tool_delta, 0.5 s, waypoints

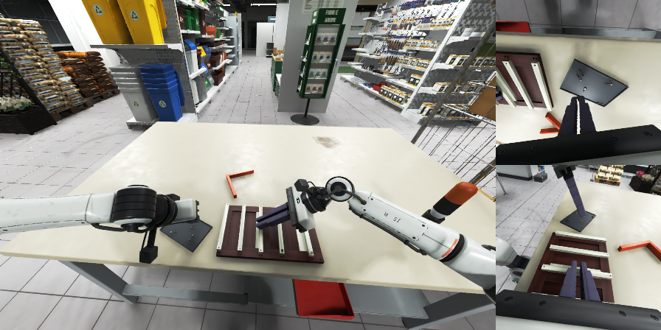R 43 480 310, -75 66 5, 6 0 100, 9. L -175 466 315, 10 87 48, -98 16 -9, 6. Base. Head 4 38. Camera 518, 0 61 79, 100 0 0

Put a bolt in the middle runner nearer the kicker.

R497499501500499500501 L536428488508527437494 B500500500
